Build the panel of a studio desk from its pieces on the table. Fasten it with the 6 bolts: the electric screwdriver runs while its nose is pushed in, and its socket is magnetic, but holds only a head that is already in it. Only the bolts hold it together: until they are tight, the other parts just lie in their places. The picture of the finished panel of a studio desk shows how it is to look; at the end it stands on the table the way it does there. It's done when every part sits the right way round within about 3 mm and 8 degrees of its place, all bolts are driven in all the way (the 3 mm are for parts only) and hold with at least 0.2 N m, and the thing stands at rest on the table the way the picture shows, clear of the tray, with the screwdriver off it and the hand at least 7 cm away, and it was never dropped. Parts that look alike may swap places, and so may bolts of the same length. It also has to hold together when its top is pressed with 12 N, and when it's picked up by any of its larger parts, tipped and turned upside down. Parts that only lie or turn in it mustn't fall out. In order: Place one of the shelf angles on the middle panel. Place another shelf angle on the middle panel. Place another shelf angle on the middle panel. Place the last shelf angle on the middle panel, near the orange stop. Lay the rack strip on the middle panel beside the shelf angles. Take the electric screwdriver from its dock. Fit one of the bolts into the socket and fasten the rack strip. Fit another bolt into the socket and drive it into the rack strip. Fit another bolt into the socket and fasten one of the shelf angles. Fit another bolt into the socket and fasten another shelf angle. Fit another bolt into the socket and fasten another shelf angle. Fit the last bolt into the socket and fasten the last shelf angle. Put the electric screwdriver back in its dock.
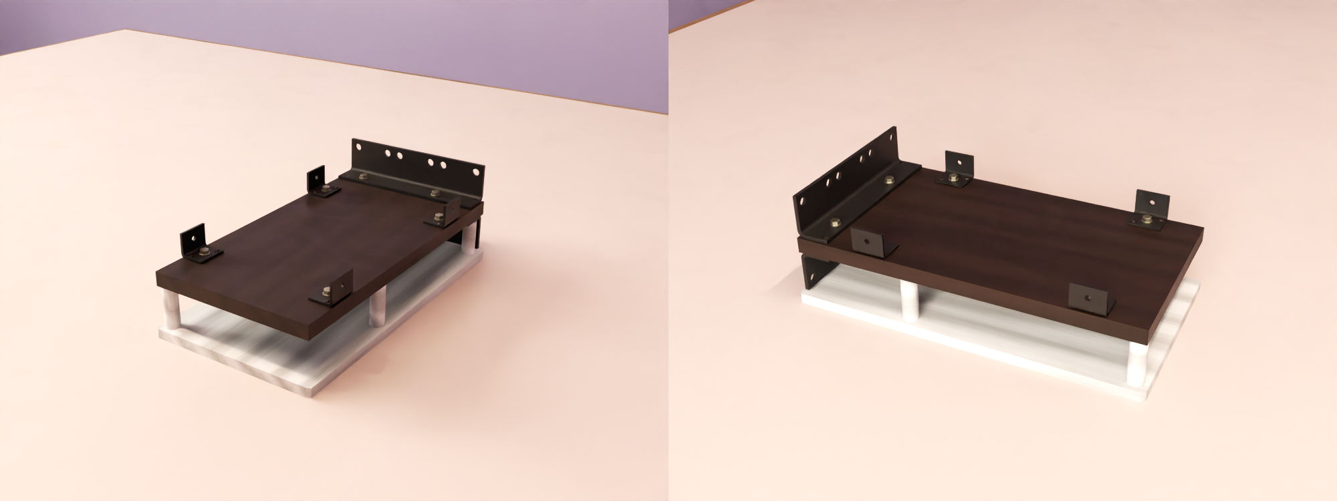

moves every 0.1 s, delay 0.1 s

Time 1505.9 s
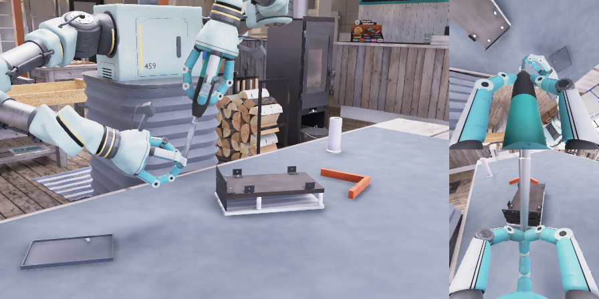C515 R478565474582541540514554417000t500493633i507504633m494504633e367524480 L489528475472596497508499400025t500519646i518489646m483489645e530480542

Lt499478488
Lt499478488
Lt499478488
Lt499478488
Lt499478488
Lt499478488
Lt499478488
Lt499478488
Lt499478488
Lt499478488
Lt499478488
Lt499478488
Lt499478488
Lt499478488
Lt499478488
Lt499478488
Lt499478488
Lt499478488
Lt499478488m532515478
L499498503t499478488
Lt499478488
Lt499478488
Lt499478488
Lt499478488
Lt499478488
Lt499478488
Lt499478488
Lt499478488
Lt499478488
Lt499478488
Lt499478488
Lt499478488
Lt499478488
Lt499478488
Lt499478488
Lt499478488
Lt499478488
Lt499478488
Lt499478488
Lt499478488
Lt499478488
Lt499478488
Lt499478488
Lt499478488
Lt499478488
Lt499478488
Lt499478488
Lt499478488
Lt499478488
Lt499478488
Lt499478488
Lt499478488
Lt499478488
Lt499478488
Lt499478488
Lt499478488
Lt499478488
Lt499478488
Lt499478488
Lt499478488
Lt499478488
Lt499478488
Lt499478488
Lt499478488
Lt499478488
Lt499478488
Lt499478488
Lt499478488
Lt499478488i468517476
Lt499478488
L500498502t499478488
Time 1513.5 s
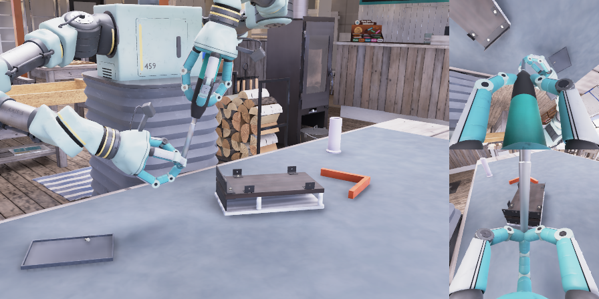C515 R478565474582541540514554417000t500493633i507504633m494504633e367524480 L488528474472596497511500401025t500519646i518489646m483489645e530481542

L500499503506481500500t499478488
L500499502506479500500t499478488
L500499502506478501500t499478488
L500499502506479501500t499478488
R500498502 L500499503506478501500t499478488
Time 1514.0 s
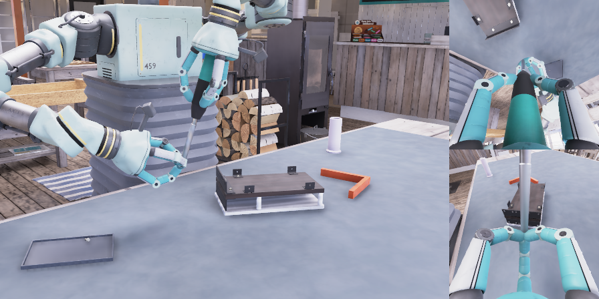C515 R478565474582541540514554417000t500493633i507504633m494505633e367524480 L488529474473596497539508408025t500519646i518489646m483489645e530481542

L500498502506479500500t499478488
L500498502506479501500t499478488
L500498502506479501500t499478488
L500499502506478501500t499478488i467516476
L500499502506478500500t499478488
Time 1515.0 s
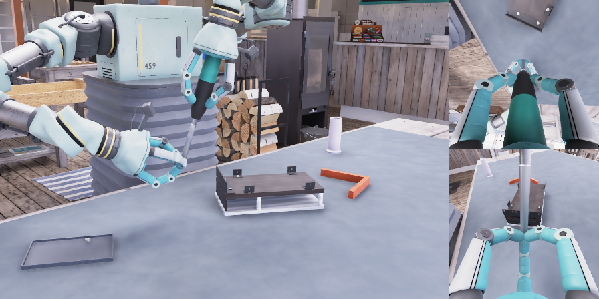C515 R478565474582540540514554417000t500493633i507504633m494504633e367524480 L489529474473596498587523456025t500519646i518489646m483489645e529482542

Rt500504497i495497496 L500499502506478500500t499478488
L499500502506479500500t499478488
L500499502506479501500t499478488
L500499502506480501500t499478488
L500499502505483500500t499478488
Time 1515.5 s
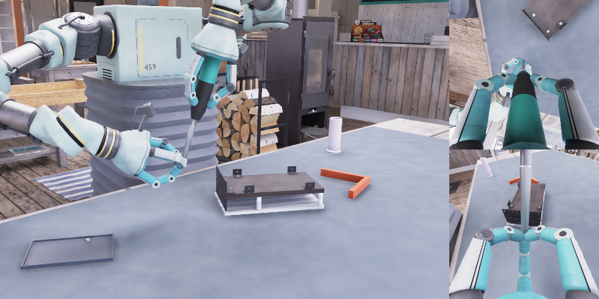C515 R478565474582540540514554417000t500493633i507504633m494505633e367525480 L488529474473596499596527489025t500519646i518489646m483489645e528483541

L500499502503488500500t499478488
Lt499478488
Lt499478488
Lt499478488
Lt499478488
Lt499478488
Lt499478488
Lt499478488
Lt499478488
Lt499478488
R500499501 Lt499478488
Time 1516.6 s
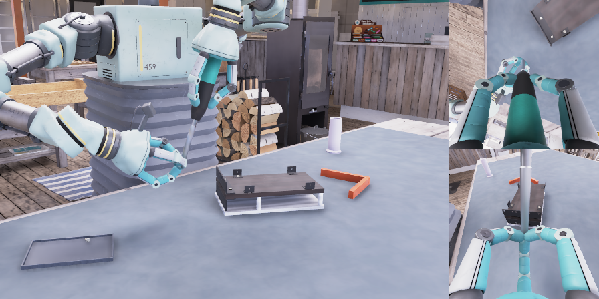C515 R478565474582540540514554417000t500493633i507504633m494505633e367525480 L489529474473596499596527503025t500519646i518489646m483489645e528484541

Rt500503498i496497497m504497497 L500498503500499500500t499478488
R500501502i496498498m503497498 Lt499478488
R499502502t500502499i497498498 L500498502t499478488
R498505502m502498498 Lt499478488
R498507501i498499498 L500498502t499478488
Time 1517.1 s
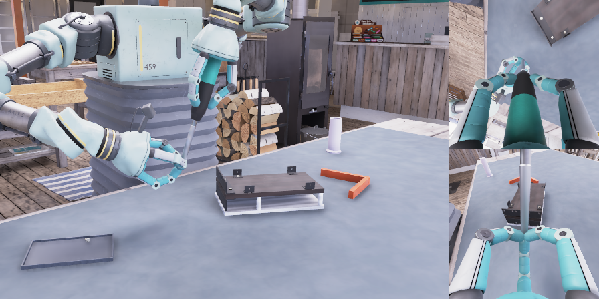C515 R478566474582540540514554417000t500493633i507504633m494504633e367525480 L488530474473596499596527504025t500519646i518489646m483489645e528484541

R497510501t500501499i498499499m501499499 Lt499478488
R497510501 Lt499478488
R497508501 Lt499478488
Lt499478488
Lt499478488
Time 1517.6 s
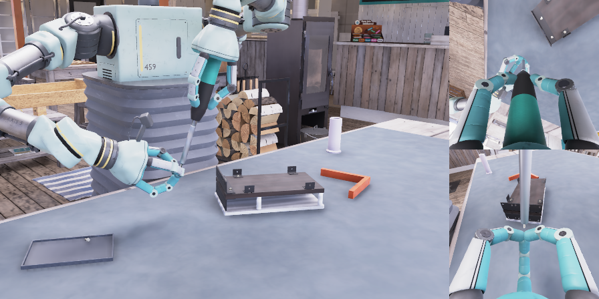C515 R476570474582540540514554417000t500493633i507504633m493504633e367527480 L488530474473596499596527504025t500519646i518489646m482489645e528484541

Lt499478488
Lt499478488
Lt499478488
Lt499478488
L500497502t499478488
Lt499478488
Lt499478488
Lt499478488
Lt499478488
Lt499478488
Lt499478488
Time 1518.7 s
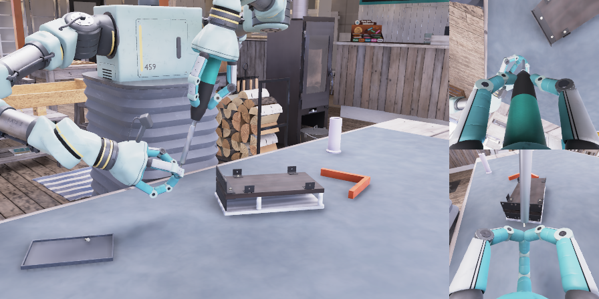C515 R476570474582540540514554417000t500493633i507504633m493504633e367527480 L488530474473596499596527504025t500519646i518489646m482489645e528484541

Lt499478488
Lt499478488
Lt499478488
Lt499478488
Lt499478488
Lt499478488
Lt499478488
Lt499478488
Lt499478488
Lt499478488
Lt499478488
Lt499478488
Lt499478488
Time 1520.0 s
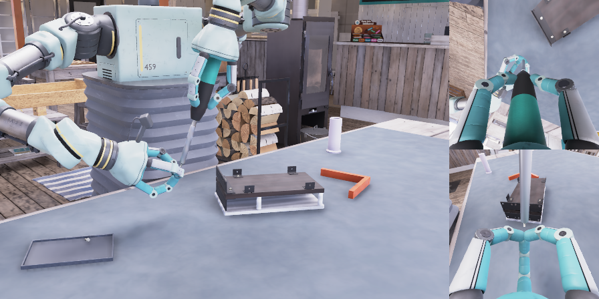C515 R476570474582540540514554417000t500493633i507504633m493504633e367527480 L488530474473596499596527504025t500519646i518489646m482489645e528484541

Lt499478488
Lt499478488
Lt499478488
Lt499478488
Lt499478488
Lt499478488
Lt499478488
Lt499478488
Lt499478488
Lt499478488
Lt499478488
Lt499478488
Lt499478488
Lt499478488
Lt499478488
Lt499478488
Lt499478488
Lt499478488
Lt499478488
Lt499478488
Lt499478488
Lt499478488
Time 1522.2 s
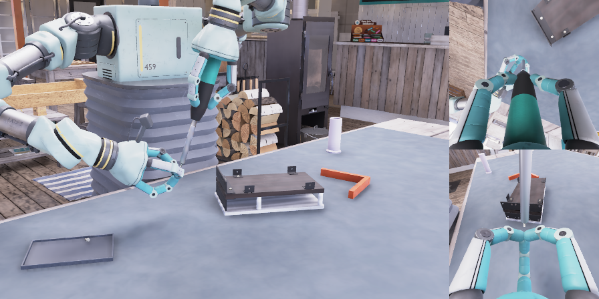C515 R476570474582540540514554417000t500493633i507504633m493504633e367527480 L488530474473596499596527504025t500519646i518489646m482489645e528484541

Lt499478488
Lt499478488
Lt499478488
Lt499478488
Lt499478488
Lt499478488
Lt499478488
Lt499478488
Lt499478488
Lt499478488
Lt499478488
Lt499478488
Lt499478488
Lt499478488
Lt499478488
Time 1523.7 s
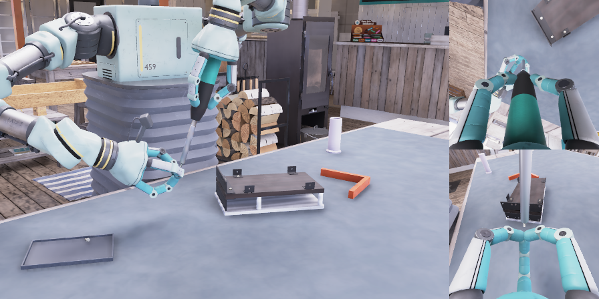C515 R476570474582540540514554417000t500493633i507504633m493504633e367527480 L488530474473596499596527504025t500519646i518489646m482489645e528484541

Lt499478488
Lt499478488
Lt499478488
Lt499478488
Lt499478488
Lt499478488
Lt499478488
Lt499478488
Lt499478488
Lt499478488
Lt499478488
Lt499478488
Lt499478488
Lt499478488
Lt499478488
Lt499478488
Lt499478488
Lt499478488
Lt499478488
Lt499478488
Lt499478488
Lt499478488
Lt499478488
Lt499478488
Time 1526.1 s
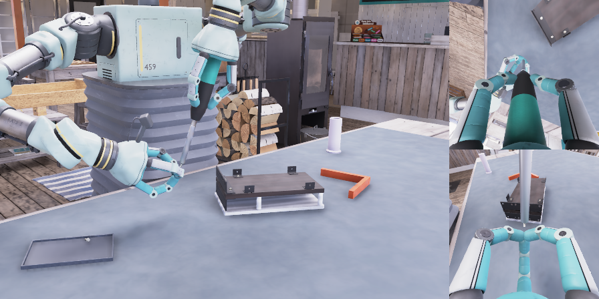C515 R476570474582540540514554417000t500493633i507504633m493504633e367527480 L488530474473596499596527504025t500519646i518489646m482489645e528484541

Lt499478488
Lt499478488
Lt499478488
Lt499478488
Lt499478488
Lt499478488
Lt499478488
Lt499478488
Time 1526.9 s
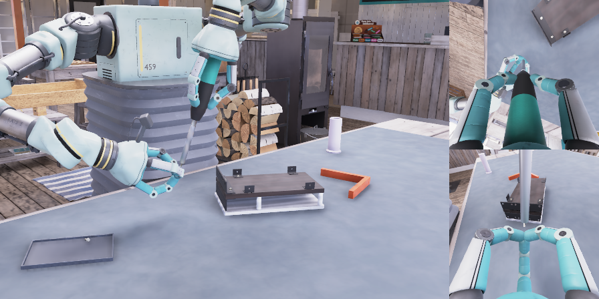C515 R476570474582540540514554417000t500493633i507504633m493504633e367527480 L488530474473596499596527504025t500519646i518489646m482489645e528484541

Lt499478488
Lt499478488
Lt499478488
Lt499478488m532516477
Lt499478488
Lt499478488
Lt499478488
Lt499478488
L505497504500500499500t499478488
L511497505500500498500t499478488
L524497507500500496500t499478488
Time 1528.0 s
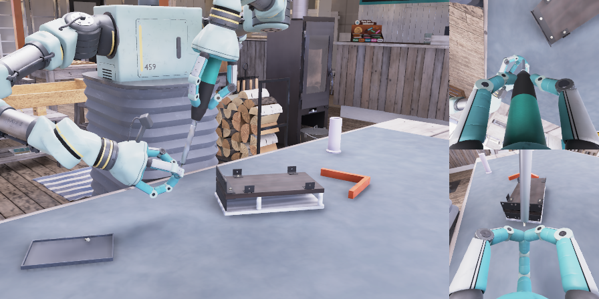C515 R476570474582540540514554417000t500493633i507504633m493504633e367527480 L489529475474596499596526504025t500519646i518488646m482490645e528484541

L536497510500500493500t499478488
R505497502498500502500 L547496512500500491500t499478488
R511496502495500504500 L553496513501500490500t499478488
R519495503490500508500 L557496514501500490500t499478488
R526495504487500511500 L559496516501500489500t499478488
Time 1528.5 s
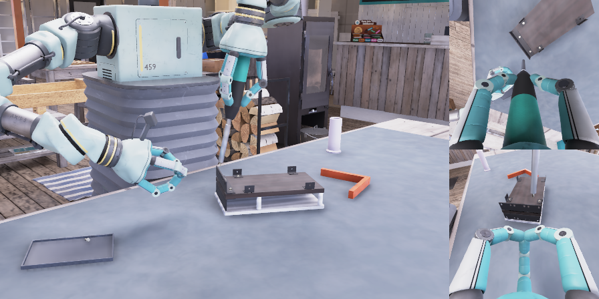C515 R479570474581544539513552415000t500493633i507504633m493504633e368526480 L508529478485599500599515504025t500519646i518488646m482490645e536480546

R530493504484499512500i499500499m501499499 L558498516501500490500t499478488
R531493504483499513500t500500499i500500499m500499499 L556499513501500490500t499478489m532515478
R531492503483499513500t500497500i502502500m498501500e541468482 L551502510501500492500t499478489
R530492503484499514500t500498500i501501500m499500500 L545504507500500494500t499478488
R530492503484499514500t500497500i502502500m497501500 L539508505500500496500t499478488m532515477
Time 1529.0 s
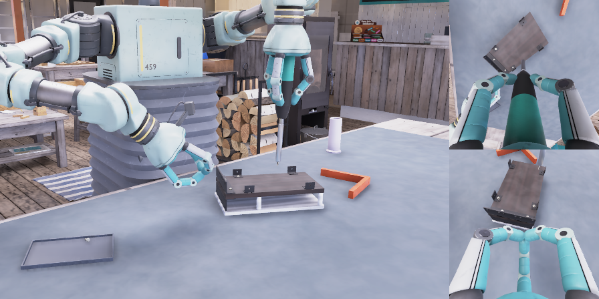C515 R492569475570567527506532405002t500491633i508505633m492505633e381516473 L533530483499600501600501505025t500519646i518488646m482489645e544476552

R530493503484499514500i501501500m498501500 L536513503t499478488
R531494504484499514500t500497500i502501500m497502500 L529517502t499478488
R531494503484498515500m499501500 L520519502t499478488m532515478
R532495503484498515500t500498500i502501500m498501500 L510518502t499478488
R532496502484498515500i502501500 L504516502t499478488
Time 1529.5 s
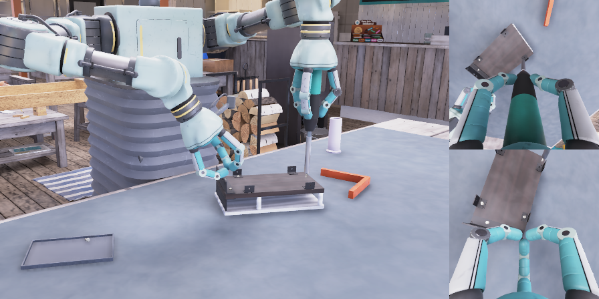C515 R505567475552585510504509400008t500487633i510506633m489506633e403502468 L547537484501600501600498504025t500519646i518488646m482489645e548480554

R531502502486498513500t500499500 L500510502t499478488
R529509502488498511500 L499503502t499478488
R523518501492499508500 Lt499478488
R517524501 Lt499478488
R510525500498500502500 Lt499478488
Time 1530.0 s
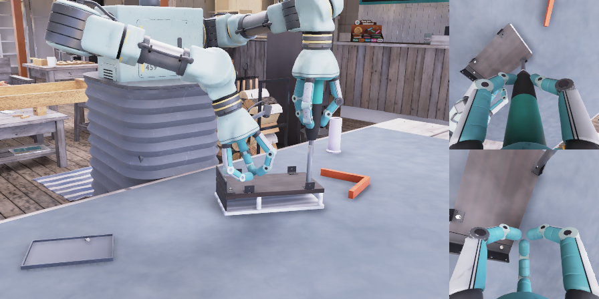C515 R517571475536593495507492401011t500486633i512507633m488507633e427495472 L547541484502600501600498504025t500519646i518488646m482489645e549483554

R506521500 Lt499478488
R503515500 Lt499478488
R501510501 L499498502t499478488
R500507502 Lt499478488
R499506502 Lt499478488
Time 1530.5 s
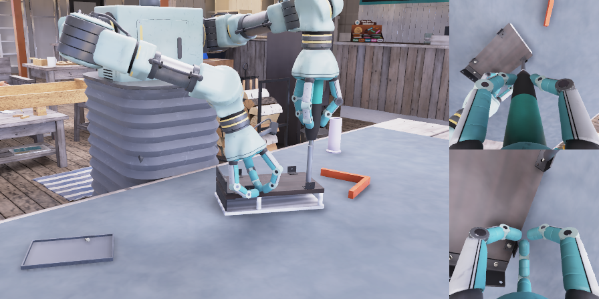C515 R520579474535593494507491401011t500487632i512507633m488507633e433500473 L547541484502600501600498504025t500519646i518488646m482489645e549483554

R499506501 Lt499478488
Rt500497503 Lt499478488
R499505500 Lt499478488
Rt500496505 Lt499478488
Rt500495505 Lt499478488i468517476
Rt500495506 Lt499478488
Rt500494507 Lt499478488
Lt499478488m533515477
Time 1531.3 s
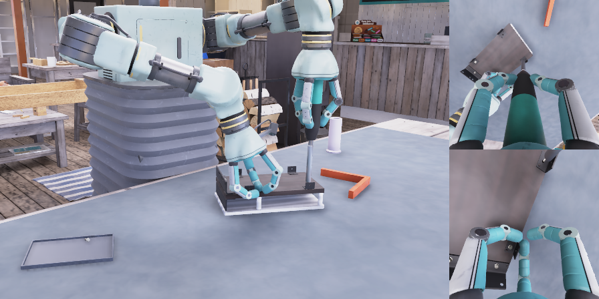C515 R520580475536593494507491401010t500488630i512507633m488507633e433501473 L547541484502600501600498504025t500519646i518489646m482489645e549484554

Rt500493507 Lt499478488
Rt500493507 Lt499478488
Rt500492507 Lt499478488
Rt500492508 Lt499478488
Lt499478488
Rt500491508 Lt499478488
Lt499478488m532515477
Lt499478488
Rt500491508 Lt499478488
Lt499478488
Rt500490508 Lt499478488
Lt499478488
Lt499478488
Lt499478488
Rt500490508 Lt499478488
Rt500489508 Lt499478488
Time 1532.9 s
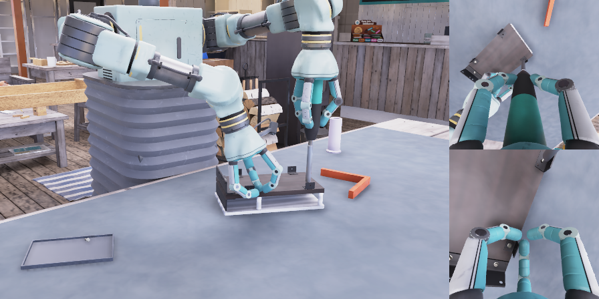C515 R520579474536593494507491401011t500487632i512507633m488507633e433501473 L547541484502600501600498504025t500519646i518489646m483489645e549484554

Lt499478488
Lt499478488
Lt499478488
Lt499478488
Lt499478488
Lt499478488
Lt499478488
Rt500489508 Lt499478488
Lt499478488
Lt499478488
Lt499478488
Lt499478488
Lt499478488
Lt499478488
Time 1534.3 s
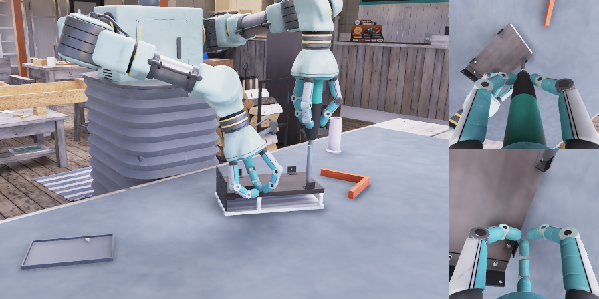C515 R520579474536593494507491401011t500486633i512507633m488507633e433501473 L547541484502600501600498504025t500519646i518489646m483489645e549484554

Rt500488508 Lt499478488
Lt499478488
Rt500489507 Lt499478488i467516476
Rt500489507 Lt499478488
Lt499478488
Lt499478488m532515478
Lt499478488
Lt499478488
Rt500490507 Lt499478488
Lt499478488
Lt499478488
Lt499478488
Lt499478488
Lt499478488
Rt500491506 Lt499478488
Lt499478488
Lt499478488
Lt499478488
Lt499478488
Lt499478488
Lt499478488
Rt500491507 Lt499478488
Lt499478488
Lt499478488
Lt499478488
Lt499478488
Lt499478488
Lt499478488
Rt500492507 Lt499478488
Lt499478488
Lt499478488
Lt499478488
Lt499478488
Lt499478488
R499507502 Lt499478488
Lt499478488
Lt499478488
Rt500491507 Lt499478488
Lt499478488
Lt499478488
Lt499478488
Lt499478488
Lt499478488
Lt499478488
Lt499478488
Lt499478488
Lt499478488
Lt499478488
Lt499478488
Lt499478488i468517476
Lt499478488
Lt499478488
Lt499478488m532515477
